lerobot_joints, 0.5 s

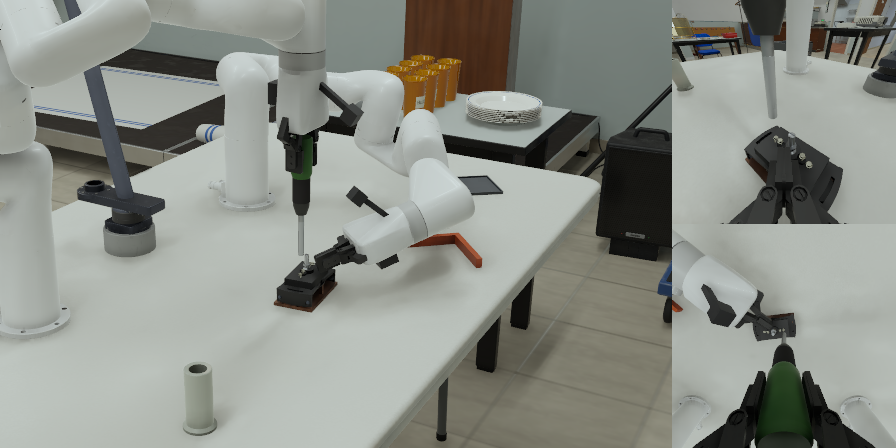R joints 130 -30 -76 113 -30 77 64, 408 -37 271, 0 0 -100, 0 -100 0, 37. L joints 135 -99 -101 103 -27 69 -92, 436 15 68, -63 -72 -31, -75 66 0, 0. Camera 1199 -1410 786, -43 82 -37, 88 47 2
{"right_j1.pos": 130.2, "right_j2.pos": -30.2, "right_j3.pos": -75.7, "right_j4.pos": 112.7, "right_j5.pos": -29.9, "right_j6.pos": 77.4, "right_j7.pos": 63.8, "right_grip.pos": 41, "left_j1.pos": 135.3, "left_j2.pos": -98.8, "left_j3.pos": -101.1, "left_j4.pos": 103.4, "left_j5.pos": -27.4, "left_j6.pos": 69.0, "left_j7.pos": -92.5, "left_grip.pos": 0}

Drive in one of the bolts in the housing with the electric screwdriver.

{"right_j1.pos": 130.1, "right_j2.pos": -30.2, "right_j3.pos": -75.6, "right_j4.pos": 112.6, "right_j5.pos": -29.9, "right_j6.pos": 77.5, "right_j7.pos": 63.7, "right_grip.pos": 0, "left_j1.pos": 135.4, "left_j2.pos": -99.6, "left_j3.pos": -102.3, "left_j4.pos": 103.0, "left_j5.pos": -28.0, "left_j6.pos": 68.8, "left_j7.pos": -93.4, "left_grip.pos": 0}
